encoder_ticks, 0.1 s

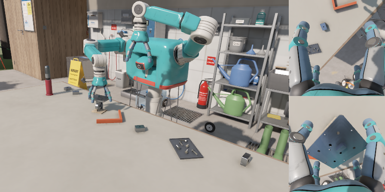R joints 91 20 -82 78 90 -81 -129, 463 10 83, 0 0 -100, -91 -42 0, 118, tips 0 -66 123, 70 0 124, 0 66 123, -72 0 123. L joints 105 74 -68 110 -62 102 -26, 390 252 338, 0 0 -100, 0 -100 0, 126, tips 0 73 123, 73 0 123, 0 -73 123, -73 0 123. Torso joints 377. Base. Camera 1041 986 470, -66 -69 -31, -73 68 6
3084,2271,1117,2936,3075,1127,581,118,0,-66,123,70,0,124,0,66,123,-72,0,123,3245,2886,1273,3305,1343,3207,1752,126,0,73,123,73,0,123,0,-73,123,-73,0,123,377,0,0,2048

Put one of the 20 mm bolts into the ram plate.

3085,2271,1117,2936,3075,1127,581,120,0,-66,123,67,0,124,0,67,123,-67,0,123,3245,2886,1273,3305,1343,3207,1751,126,0,73,123,73,0,123,0,-73,123,-73,0,123,377,0,0,2048
